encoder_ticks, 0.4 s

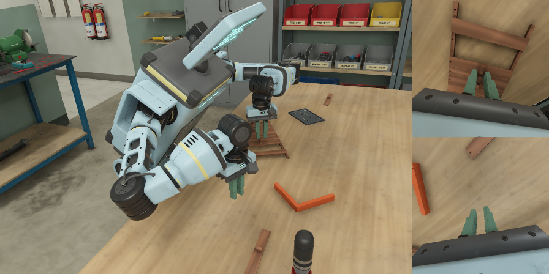R joints 94 64 -42 124 -91 112 79, 430 -331 66, 0 0 -100, -42 -91 0, 17. L joints 122 26 -80 127 92 -99 42, 375 69 48, 0 0 -100, -86 -51 0, 17. Torso joints 249. Base. Camera 734 -1055 674, -42 78 -47, 90 44 -7
3123,2781,1566,3463,1015,3326,2948,17,3438,2345,1140,3494,3093,920,2522,17,249,0,0,2048

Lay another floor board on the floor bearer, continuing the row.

3121,2781,1565,3463,1014,3325,2947,17,3473,2498,1180,3509,3154,901,2475,18,250,0,0,2048
